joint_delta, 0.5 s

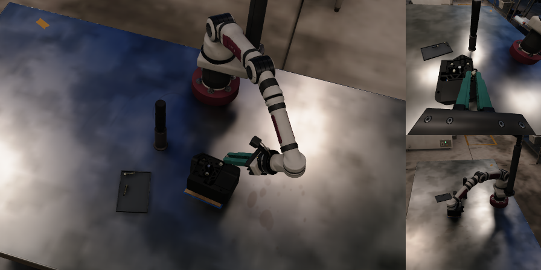R joints -37 66 52 -82 139 -85, 374 142 137, -27 -76 -59, -95 32 1, 11. Camera 1371 277 1568, -59 -13 -80, -29 96 5

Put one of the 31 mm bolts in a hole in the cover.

R499512490503498503489
